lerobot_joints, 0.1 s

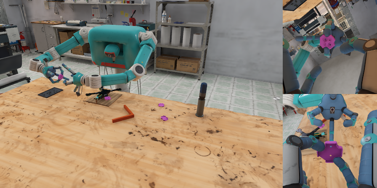R joints 51 45 -40 75 -46 64 -111, 540 -132 171, -1 96 -27, 55 -22 -81, 24, tips 0 -20 111, 82 0 120, 0 17 111, -85 0 118. L joints 58 14 -34 56 -57 61 22, 552 -67 180, -7 -99 -7, 97 -5 -22, 47, tips 0 30 111, 96 0 108, 0 -30 111, -95 0 110. Torso joints 384. Base. Camera 1449 790 635, -83 -34 -44, -38 93 0
{"right_j1.pos": 51.0, "right_j2.pos": 45.5, "right_j3.pos": -39.8, "right_j4.pos": 75.2, "right_j5.pos": -46.5, "right_j6.pos": 64.1, "right_j7.pos": -110.6, "right_grip.pos": 19, "right_thumb_x.pos": 0.0, "right_thumb_y.pos": -20.1, "right_thumb_z.pos": 111.2, "right_index_x.pos": 81.8, "right_index_y.pos": 0.0, "right_index_z.pos": 119.6, "right_middle_x.pos": 0.0, "right_middle_y.pos": 17.3, "right_middle_z.pos": 111.1, "right_ring_x.pos": -84.6, "right_ring_y.pos": 0.0, "right_ring_z.pos": 117.8, "left_j1.pos": 58.0, "left_j2.pos": 13.9, "left_j3.pos": -33.7, "left_j4.pos": 55.9, "left_j5.pos": -57.0, "left_j6.pos": 60.8, "left_j7.pos": 22.2, "left_grip.pos": 38, "left_thumb_x.pos": 0.0, "left_thumb_y.pos": 30.3, "left_thumb_z.pos": 111.0, "left_index_x.pos": 96.4, "left_index_y.pos": 0.0, "left_index_z.pos": 108.4, "left_middle_x.pos": 0.0, "left_middle_y.pos": -30.4, "left_middle_z.pos": 110.9, "left_ring_x.pos": -94.9, "left_ring_y.pos": 0.0, "left_ring_z.pos": 109.8, "t1.pos": 383.8, "forward.pos": 0.0, "left.pos": 0.0, "turn_left.pos": 0.0}

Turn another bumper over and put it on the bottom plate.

{"right_j1.pos": 48.9, "right_j2.pos": 39.4, "right_j3.pos": -36.3, "right_j4.pos": 70.7, "right_j5.pos": -42.3, "right_j6.pos": 64.6, "right_j7.pos": -116.1, "right_grip.pos": 7, "right_thumb_x.pos": 0.0, "right_thumb_y.pos": -16.4, "right_thumb_z.pos": 109.2, "right_index_x.pos": 84.9, "right_index_y.pos": 0.0, "right_index_z.pos": 117.4, "right_middle_x.pos": 0.0, "right_middle_y.pos": 11.2, "right_middle_z.pos": 108.0, "right_ring_x.pos": -85.1, "right_ring_y.pos": 0.0, "right_ring_z.pos": 117.5, "left_j1.pos": 57.9, "left_j2.pos": 13.9, "left_j3.pos": -33.6, "left_j4.pos": 56.0, "left_j5.pos": -56.9, "left_j6.pos": 60.9, "left_j7.pos": 21.9, "left_grip.pos": 37, "left_thumb_x.pos": 0.0, "left_thumb_y.pos": 30.4, "left_thumb_z.pos": 111.0, "left_index_x.pos": 95.6, "left_index_y.pos": 0.0, "left_index_z.pos": 109.3, "left_middle_x.pos": 0.0, "left_middle_y.pos": -29.8, "left_middle_z.pos": 110.9, "left_ring_x.pos": -96.2, "left_ring_y.pos": 0.0, "left_ring_z.pos": 109.1, "t1.pos": 383.8, "forward.pos": 0.0, "left.pos": 0.0, "turn_left.pos": 0.0}
